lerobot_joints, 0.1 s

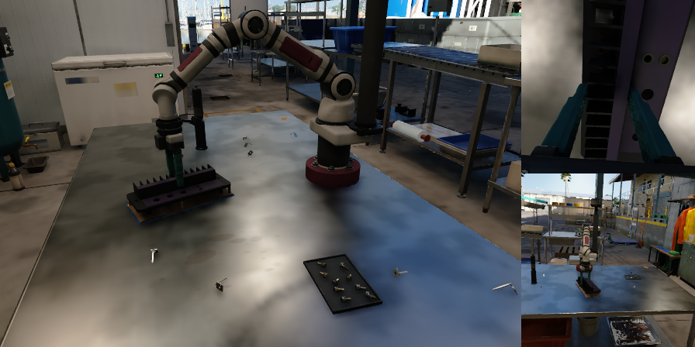R joints 1 50 79 -15 59 -35, 486 -8 60, 0 1 -100, -30 95 1, 48. Camera 518 965 480, -25 -88 -40, -96 29 -2
{"j1.pos": 1.0, "j2.pos": 50.4, "j3.pos": 79.1, "j4.pos": -15.4, "j5.pos": 58.9, "j6.pos": -34.6, "grip.pos": 60}

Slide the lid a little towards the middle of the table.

{"j1.pos": 1.0, "j2.pos": 49.8, "j3.pos": 79.4, "j4.pos": -15.7, "j5.pos": 59.2, "j6.pos": -34.6, "grip.pos": 48}
